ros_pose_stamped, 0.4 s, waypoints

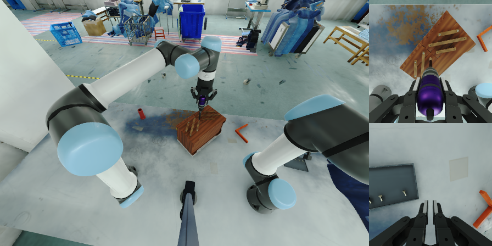R 362 -627 87, 5 30 -95, 18 94 30, 9. L 425 -12 390, -1 1 -100, 0 -100 -1, 35. Camera -87 11 856, 60 9 -80, 15 -99 0
right_pose: {position: {x: 0.3617, y: -0.6271, z: 0.0871}, orientation: {x: 0.092, y: 0.984, z: 0.152, w: 0.012}}
right_gripper: {position: 0.0086}
left_pose: {position: {x: 0.4254, y: -0.0116, z: 0.3905}, orientation: {x: -1.000, y: 0.001, z: 0.005, w: 0.004}}
left_gripper: {position: 0.0355}

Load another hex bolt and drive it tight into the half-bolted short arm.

right_pose: {position: {x: 0.3608, y: -0.6684, z: 0.0582}, orientation: {x: 0.002, y: 1.000, z: 0.002, w: 0.000}}
right_gripper: {position: 0.0093}
left_pose: {position: {x: 0.4253, y: -0.0115, z: 0.3914}, orientation: {x: -1.000, y: 0.001, z: 0.005, w: 0.004}}
left_gripper: {position: 0.0257}
